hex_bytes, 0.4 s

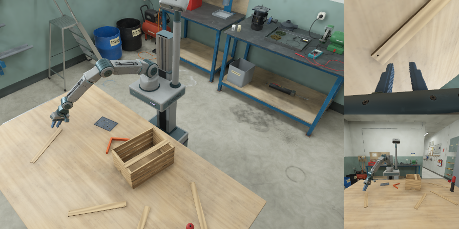R -797 1300 1258, -54 83 -15, -59 -50 -63, 27. Base. Camera 1351, 1 68 73, 100 -2 0

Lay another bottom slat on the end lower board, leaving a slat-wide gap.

8437ED7D093FA7DE0BA78800800800
